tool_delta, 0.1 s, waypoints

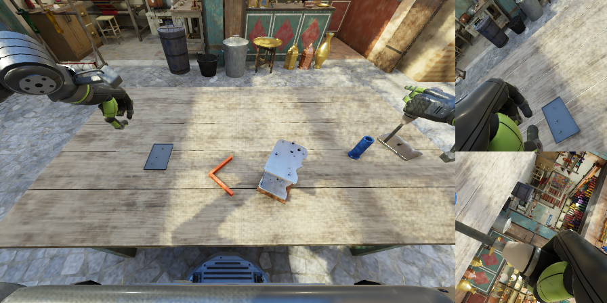R 621 313 474, 49 28 83, -86 1 51, 0, tips 15 43 122, 21 49 125, 4 44 121, -12 47 122, -27 89 109. L -279 295 353, 0 100 0, 0 0 -100, 4, tips 17 -33 107, 18 -61 108, 7 -43 74, -10 -40 66, -21 -39 60. Base. Head 0 50. Camera 580, 0 77 64, 100 0 0

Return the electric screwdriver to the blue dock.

R496512506500501500500t507522491i497474485m500499499r500500500l500500500 L500500500500500500501t500500500i500500500m500500499r500500499l500500500 B500500500 E502500
